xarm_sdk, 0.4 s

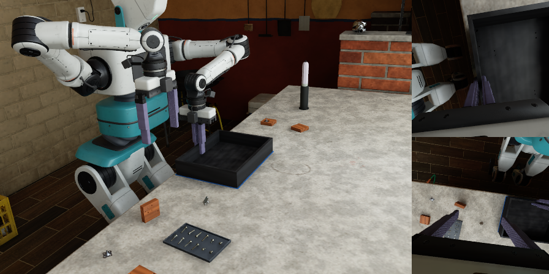R 383 -287 225, 0 0 -100, 0 100 0, 128. L 324 13 31, 0 0 -100, 100 0 0, 9. Base. Camera 1050 -1151 637, -48 80 -38, 87 49 -5
right.set_servo_cartesian([383.5, -287.2, 225.1, -179.9, -0.1, -179.9])
right.set_gripper_position(850)
left.set_servo_cartesian([324.1, 12.7, 31.0, 180.0, -0.2, 89.8])
left.set_gripper_position(60)
base.move(0.0, 0.0, 0.0)

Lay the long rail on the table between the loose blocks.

right.set_servo_cartesian([384.0, -287.4, 224.8, -179.9, -0.2, -179.9])
left.set_servo_cartesian([324.0, 12.8, 27.0, 179.9, -0.2, 89.8])
left.set_gripper_position(209)
base.move(0.1, -0.2, 0.0)
